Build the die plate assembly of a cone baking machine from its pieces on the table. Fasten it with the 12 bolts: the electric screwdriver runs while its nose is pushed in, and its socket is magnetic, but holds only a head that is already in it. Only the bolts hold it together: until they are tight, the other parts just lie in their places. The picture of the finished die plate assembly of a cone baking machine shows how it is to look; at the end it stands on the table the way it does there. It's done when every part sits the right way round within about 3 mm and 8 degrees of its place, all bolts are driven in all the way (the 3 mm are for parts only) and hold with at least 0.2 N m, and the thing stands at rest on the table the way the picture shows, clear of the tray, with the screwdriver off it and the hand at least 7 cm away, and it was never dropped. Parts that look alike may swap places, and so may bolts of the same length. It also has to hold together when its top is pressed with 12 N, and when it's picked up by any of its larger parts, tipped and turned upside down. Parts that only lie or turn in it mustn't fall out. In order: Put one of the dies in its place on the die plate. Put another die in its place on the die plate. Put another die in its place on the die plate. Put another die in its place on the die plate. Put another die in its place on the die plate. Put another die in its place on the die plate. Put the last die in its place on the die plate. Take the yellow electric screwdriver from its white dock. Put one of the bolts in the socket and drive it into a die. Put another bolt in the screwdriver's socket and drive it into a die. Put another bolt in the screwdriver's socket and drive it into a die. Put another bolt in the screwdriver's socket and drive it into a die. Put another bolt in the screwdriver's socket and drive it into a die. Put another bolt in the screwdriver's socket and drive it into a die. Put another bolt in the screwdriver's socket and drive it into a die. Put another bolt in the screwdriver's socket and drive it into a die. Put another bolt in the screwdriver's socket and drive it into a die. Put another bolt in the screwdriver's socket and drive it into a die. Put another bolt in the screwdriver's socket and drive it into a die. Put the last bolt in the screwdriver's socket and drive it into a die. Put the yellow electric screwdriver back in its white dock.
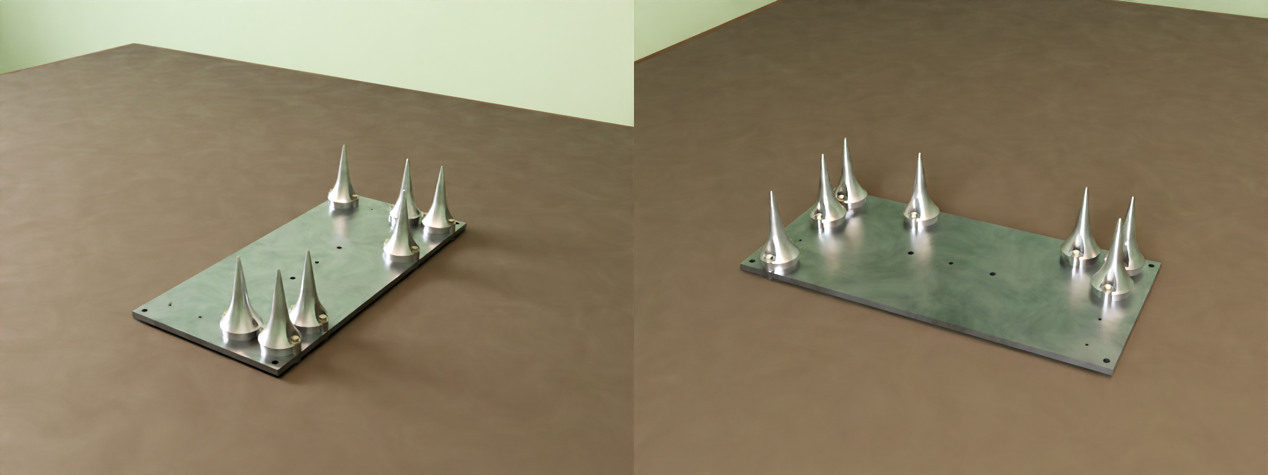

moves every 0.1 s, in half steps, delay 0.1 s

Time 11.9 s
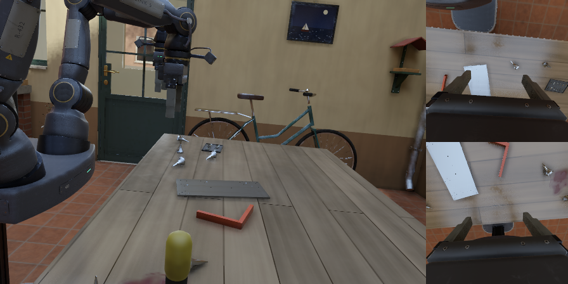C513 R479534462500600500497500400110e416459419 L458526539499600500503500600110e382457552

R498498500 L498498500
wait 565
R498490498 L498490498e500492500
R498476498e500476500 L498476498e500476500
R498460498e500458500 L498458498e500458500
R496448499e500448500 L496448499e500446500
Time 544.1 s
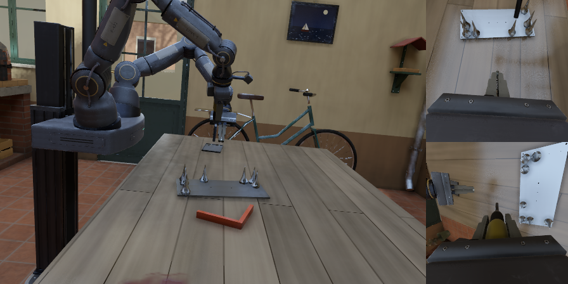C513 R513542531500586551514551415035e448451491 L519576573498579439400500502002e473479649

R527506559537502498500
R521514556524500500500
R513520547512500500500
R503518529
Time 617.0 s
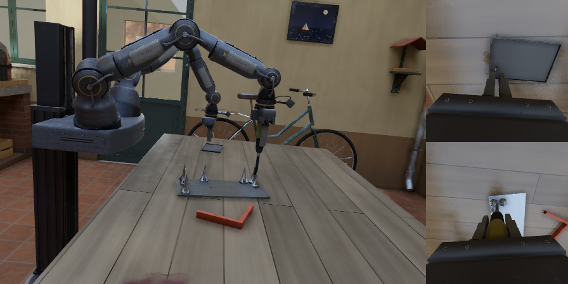C513 R552564525501600500514500401035e478477518 L507598665500600500487500401007e467473653

hold
hold
hold
hold
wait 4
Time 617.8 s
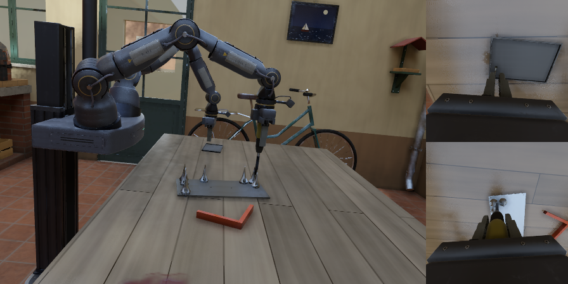C513 R552564525501600500514500401035e478477518 L507598665500600500487500401007e467473653

hold
hold
hold
hold
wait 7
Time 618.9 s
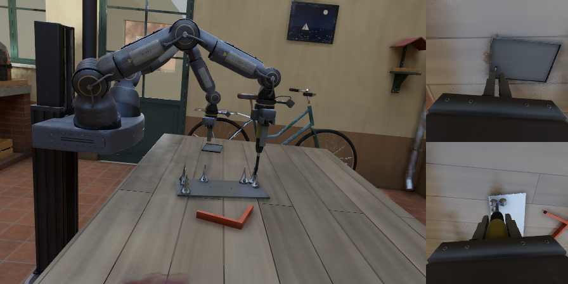C513 R552564525501600500514500401035e478477518 L507598665500600500487500401007e467473653

hold
hold
hold
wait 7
R496502497 L498504500
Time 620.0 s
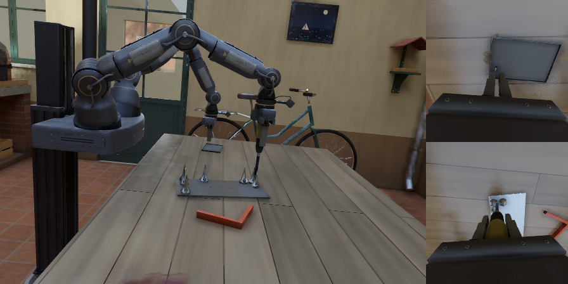C513 R552564525501600500514500401035e478477518 L507598665500600500487500401007e467473653

R494508497 L500512500
R494510497 L500516502
R494510499 L500514502
R496506499 L498508502
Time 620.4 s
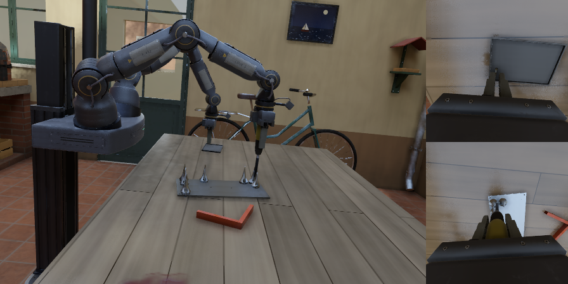C513 R551566525501600500514500401035e478478517 L507601666500600500487500401007e468475654

R498504500 L498506500
R498500500 L498504498
L498502498
L496500497
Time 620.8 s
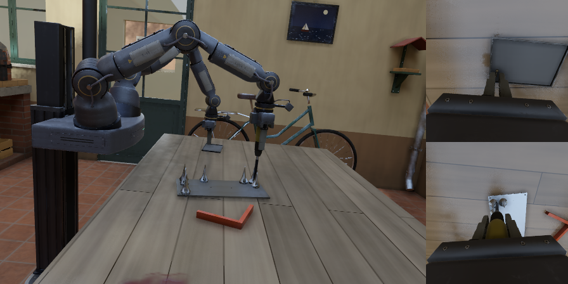C513 R551567525501600500514500401035e478478518 L507602666500600500487500401007e469476654

L496502497
R496500499 L498504500
R498502500 L498504500
R498502500 L498502500
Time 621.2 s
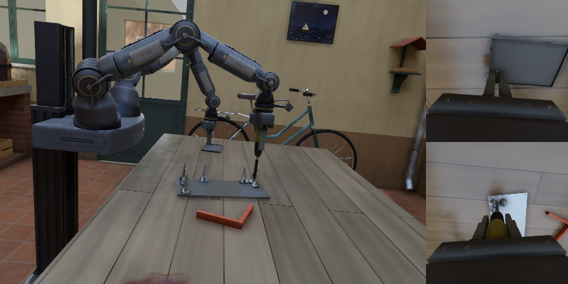C513 R551568525501600500514500401035e478478518 L507603666500600500487500401007e469477654

hold
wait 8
R496500497 L500500498
R496508497 L502502498
R498514498 L502502498500500502492
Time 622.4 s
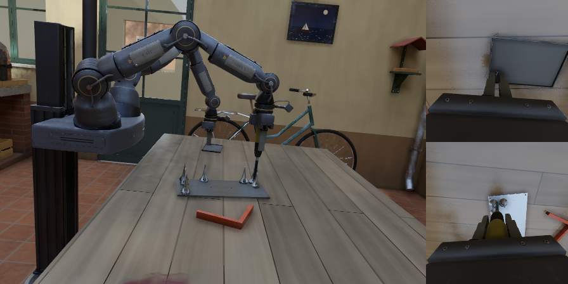C513 R551568525501600500514500401035e478479518 L507603666500600500487500401007e469477654

R498516498
R498514498
hold
R496510499
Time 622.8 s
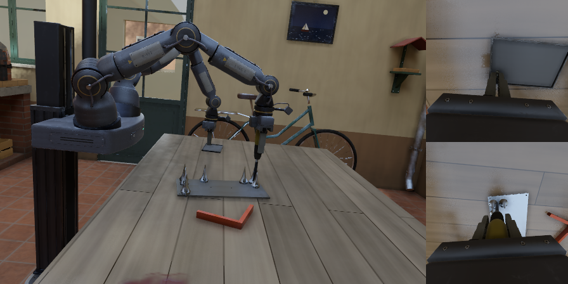C513 R551571525501600501514500401035e479480517 L507603666499600500487500401002e470477654

hold
hold
R498510498
hold
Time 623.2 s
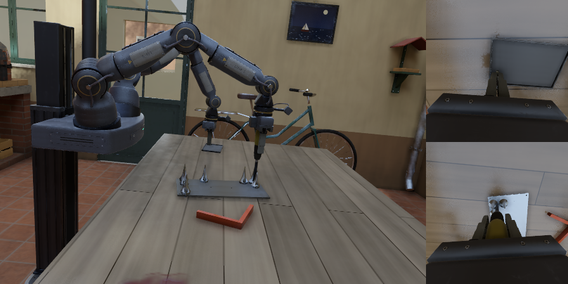C513 R551571525501600500514500401035e479480518 L507603666499600500487500401002e470477654

hold
hold
hold
R498510498
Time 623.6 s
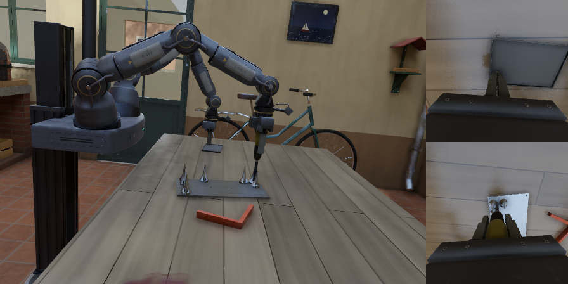C513 R551571525500600500514500401035e479480518 L507603666499600500487500401002e470477654

hold
R496510497 L499492496
L499468494
R496510497 L500444478498506500500
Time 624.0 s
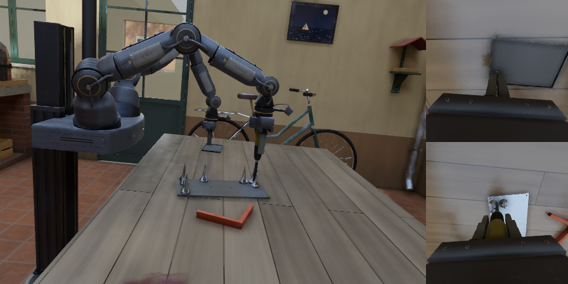C513 R551571525500600501514500401035e479480517 L508602665499600500487500401002e469475653

L502434450492518499500
R498510498 L507442420486534498500
L512460403480544497500
L516474391474552496500
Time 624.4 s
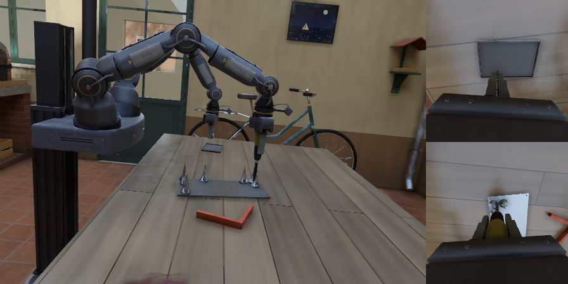C513 R551571525500600501514501401035e479480517 L509590654500600494471494405002e464468651

R496510497 L517476383471560491500e494510521
L517474385470564487500
L515472385468568483500
L514474389469566479500
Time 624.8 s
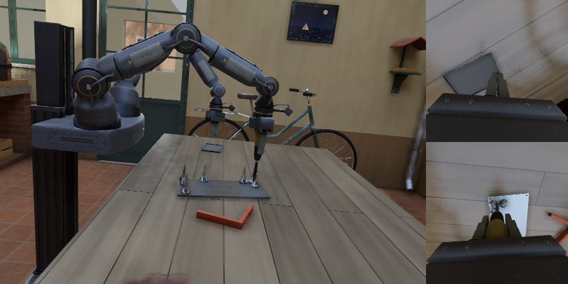C513 R551571525501600501514501401035e479480517 L512586630499596474432480429002e463470655

L517476387468564474500e507536530
R496510497 L515476385468560474500
L515476385470556473500
R496510497 L512476389474548473500
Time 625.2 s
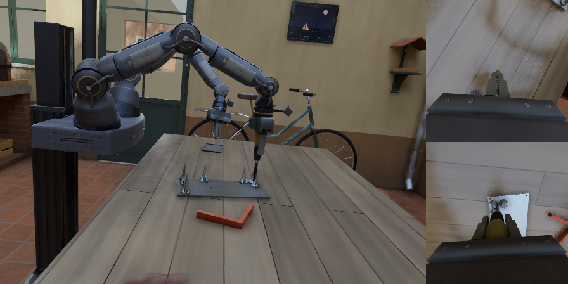C513 R551571525501600501514501401035e479480517 L516581607499588453406483471002e465477660

L512476390476542474500e526538502
R496512497 L510478404481530479500
L506484426488520486500
L502490452493510493500
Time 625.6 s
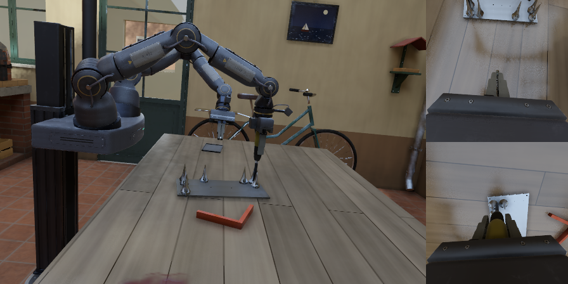C513 R551572525501600501514501401035e479480517 L519576586498581441400497499002e470482658

L500494478
R496512499 L499496494
hold
hold
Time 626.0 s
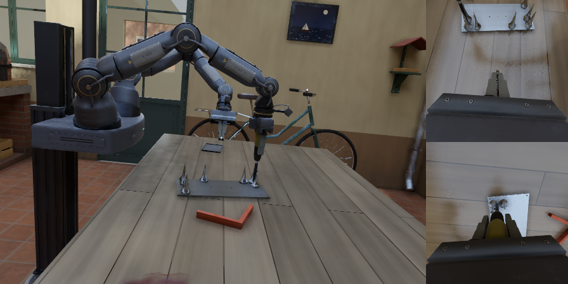C513 R551572525501600501514500401035e479480518 L519575582498579439400499502002e471483658

hold
hold
hold
hold
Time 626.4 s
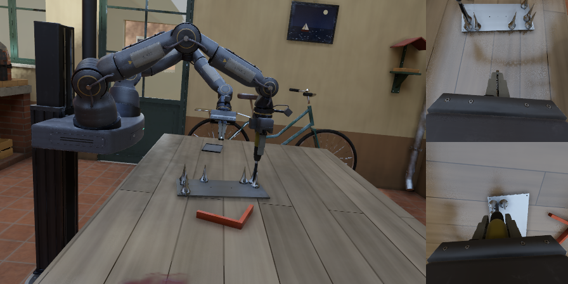C513 R551572525501600501514500401035e479480518 L519576582498579439400499502002e471483658

L498500500500500498500
hold
hold
hold
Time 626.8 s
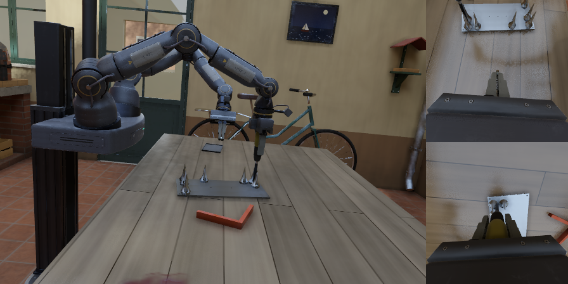C513 R551572525501600501514500401035e479480518 L519576582499579439400500502002e470482658

hold
hold
hold
hold
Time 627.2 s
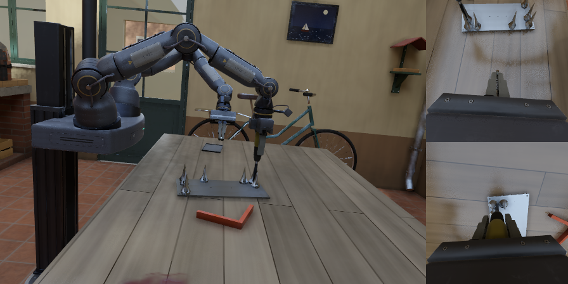C513 R551572525501600501514500401035e479480517 L519576582499579439400500502002e470482658

hold
hold
hold
hold
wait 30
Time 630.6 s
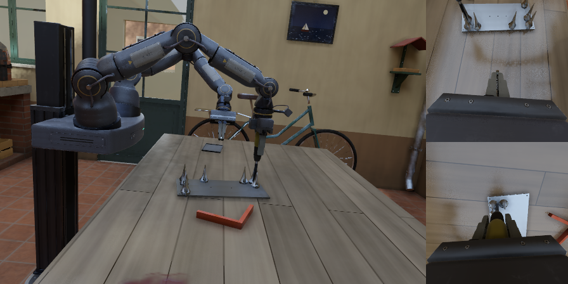C513 R551572525501600501514500401035e479480518 L519576582499579439400500502002e470482658

hold
hold
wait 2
R496506497
R496490499
